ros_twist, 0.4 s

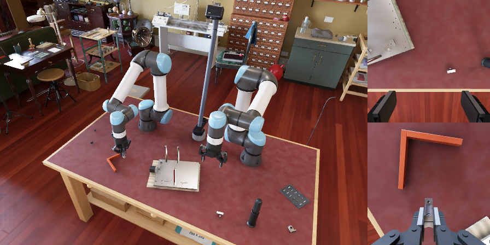R 505 -321 138, 0 -1 -100, -94 34 0, 11. L 498 260 314, 1 0 -100, 0 100 0, 85. Camera 1371 488 1252, -72 -33 -61, -42 91 2

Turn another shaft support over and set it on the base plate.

right_twist: {linear: {x: -0.077, y: 0.214, z: 0.014}, angular: {x: -0.01, y: -0.01, z: -0.42}}
right_gripper: {position: 0.006}
left_twist: {linear: {x: 0.000, y: 0.000, z: 0.000}, angular: {x: 0.00, y: 0.00, z: 0.00}}
left_gripper: {position: 0.085}
